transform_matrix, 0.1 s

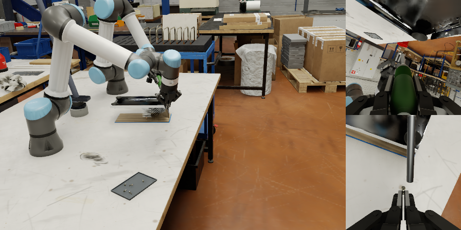R 576 -158 151, -23 39 -89, 87 50 0, 2. L 493 9 213, 46 -78 -42, 72 60 -34, 30. Camera 982 -1584 703, -24 89 -38, 97 24 -4
right matrix: -0.443 0.868 -0.225 0.576 0.774 0.497 0.393 -0.158 0.453 0.000 -0.892 0.151; gripper: 0.002
left matrix: -0.519 0.723 0.457 0.493 0.148 0.602 -0.784 0.009 -0.842 -0.339 -0.420 0.213; gripper: 0.030

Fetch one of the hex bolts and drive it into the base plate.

right matrix: -0.438 0.868 -0.235 0.581 0.765 0.497 0.409 -0.151 0.472 -0.001 -0.882 0.153; gripper: 0.000
left matrix: -0.518 0.723 0.457 0.493 0.147 0.601 -0.785 0.009 -0.843 -0.340 -0.417 0.213; gripper: 0.000
